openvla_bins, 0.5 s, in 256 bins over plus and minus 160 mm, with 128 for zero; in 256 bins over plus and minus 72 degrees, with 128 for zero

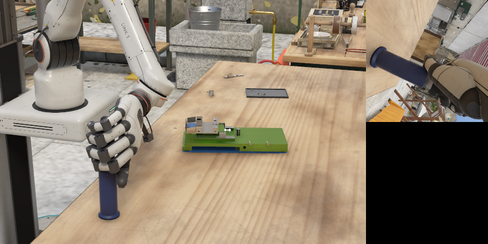R -226 77 1302, -86 40 -33, 46 31 -83, 0, tips 77 142 110, 32 89 135, 7 76 123, -17 70 108, -43 81 118. Base. Camera 1415, 0 -94 -34

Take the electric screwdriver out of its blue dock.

127 129 125 130 128 127 0 128 128 128 128 126 126 128 125 125 128 126 125 128 127 127 128 128 128
